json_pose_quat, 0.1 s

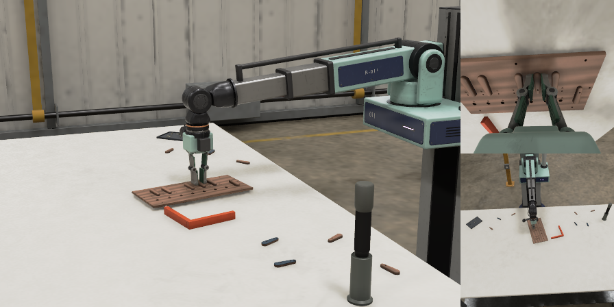R 747 8 30, 0 0 -100, -98 -18 0, 13. Base. Camera 1272 1816 601, -31 -91 -26, -95 33 -1
{"arm": {"position": [0.747, 0.008, 0.030], "rotation": [0.002, 0.767, -0.642, 0.000], "gripper": 0.013}, "base": [0.000, 0.000, 0.000]}

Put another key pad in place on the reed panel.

{"arm": {"position": [0.747, 0.008, 0.029], "rotation": [0.002, 0.769, -0.639, 0.000], "gripper": 0.029}}
